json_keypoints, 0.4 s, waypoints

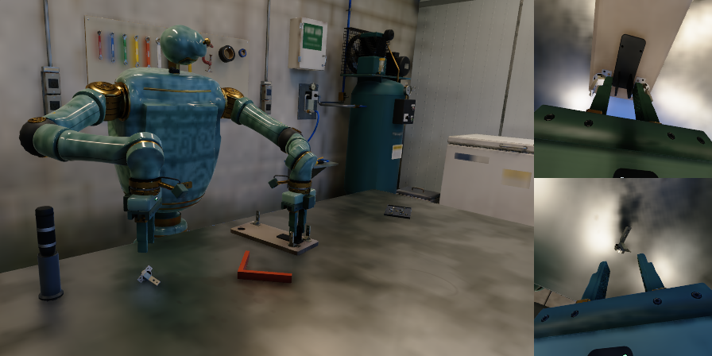R 533 -321 99, -2 0 -100, 76 -65 -2, 44. L 587 127 51, 0 0 -100, -16 99 0, 32. Base. Camera 1355 -697 447, -72 66 -21, 66 75 4
{"right": {"points": [536.1, -321.0, 218.5, 509.3, -300.2, 99.1, 557.7, -341.9, 98.0]}, "left": {"points": [587.7, 126.5, 171.2, 583.2, 152.5, 51.2, 591.5, 100.9, 51.1]}, "base": [0.0, 0.0, 0.000]}

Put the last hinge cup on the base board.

{"right": {"points": [532.3, -319.1, 196.2, 514.3, -292.8, 77.0, 532.7, -347.7, 76.1]}, "left": {"points": [587.2, 126.7, 216.2, 583.6, 152.6, 96.2, 591.1, 100.8, 96.2]}, "base": [0.0, -0.4, 0.000]}
